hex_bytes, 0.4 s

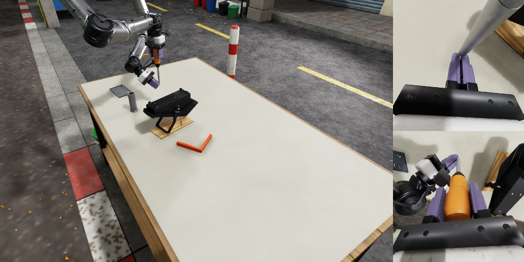R -214 484 1307, 0 100 0, 89 0 -46, 37. L -233 665 1312, 73 66 -16, -21 0 -98, 2. Base. Camera 788, 0 61 80, 100 0 0

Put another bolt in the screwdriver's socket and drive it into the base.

800800800800800800FFF80B8067E78387FD7C8FEF800800800
